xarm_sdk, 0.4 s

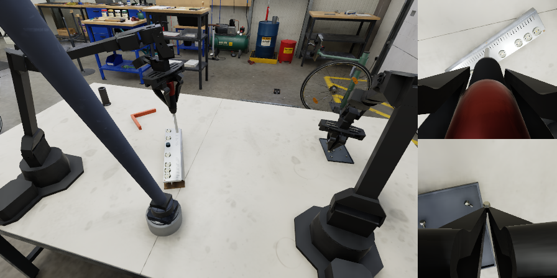R 430 -507 46, 3 11 -99, 3 99 11, 2. L 264 66 251, 1 -8 -100, -96 26 -3, 34. Camera -310 -211 571, 77 20 -60, 26 -97 1
right.set_servo_cartesian([429.9, -506.9, 45.7, 173.5, 1.6, 178.2])
right.set_gripper_position(22)
left.set_servo_cartesian([264.3, 66.0, 250.9, -178.1, -4.3, -105.4])
left.set_gripper_position(442)

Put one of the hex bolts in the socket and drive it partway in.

right.set_servo_cartesian([408.7, -427.2, 57.1, 163.7, -2.0, 169.5])
right.set_gripper_position(0)
left.set_servo_cartesian([264.3, 66.0, 251.1, -178.1, -4.3, -105.4])
left.set_gripper_position(310)
